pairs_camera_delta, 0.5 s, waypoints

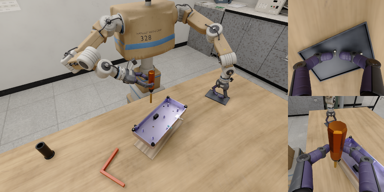R 32 -72 718, 87 18 47, 25 65 -71, 22, tips 0 -19 145, 0 19 146. L 539 3 1043, 8 71 69, 45 60 -67, 12, tips 0 15 130, 0 -14 130. Base. Camera 717, -2 -74 -68

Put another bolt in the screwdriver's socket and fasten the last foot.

R: position x=+0 y=+0 z=+0 grip=-15 thumb thumb_x=+0 thumb_y=+27 thumb_z=-13 index index_x=+0 index_y=-40 index_z=-23 | L: position x=-1 y=+0 z=+1 rotation rx=+0.1 ry=+0.4 rz=+0.3 grip=-12 thumb thumb_x=+0 thumb_y=-7 thumb_z=-3 index index_x=+0 index_y=+9 index_z=-4 | base forward=+0 left=+0 turn_left=+0.0
